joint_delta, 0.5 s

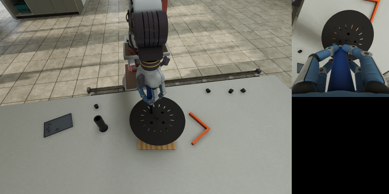R joints 1 32 81 0 65 -41, 923 -9 272, 3 1 -100, 76 64 3, 7, tips 19 -11 145, 18 12 145, -18 6 145, -18 -5 146. Torso joints 380. Base. Camera 1235 -56 672, -62 6 -78, 13 99 -3

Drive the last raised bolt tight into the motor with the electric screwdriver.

R500502504499494501493t498518490i506474486m506482491r506521488
